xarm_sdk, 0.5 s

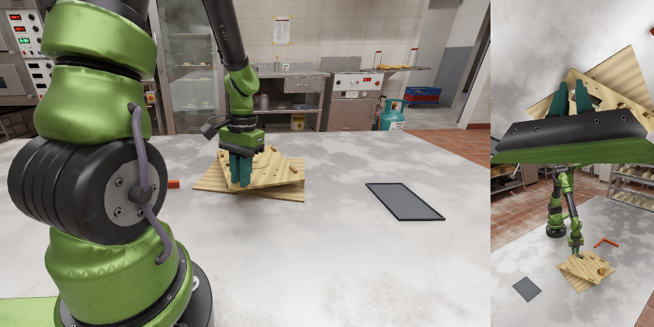R 304 -124 49, -4 4 -100, 63 78 0, 18. Camera -174 -122 314, 90 -2 -43, -3 -100 -1
arm.set_servo_cartesian([303.9, -123.5, 48.8, 179.7, -3.0, 141.2])
arm.set_gripper_position(159)

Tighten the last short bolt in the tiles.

arm.set_servo_cartesian([302.2, -126.1, 49.2, 179.7, -2.9, 162.5])
arm.set_gripper_position(132)
